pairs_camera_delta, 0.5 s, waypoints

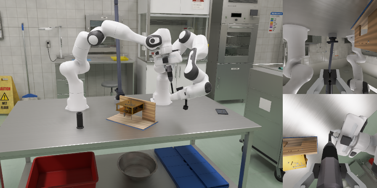R 196 -174 1795, 16 99 7, 84 -9 -53, 33. L 235 18 1802, -65 21 73, -71 17 -68, 2. Camera 663, 2 -96 -26

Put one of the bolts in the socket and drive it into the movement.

R: position x=+1 y=+5 z=+0 grip=-33 | L: position x=+0 y=+0 z=+0 grip=+2
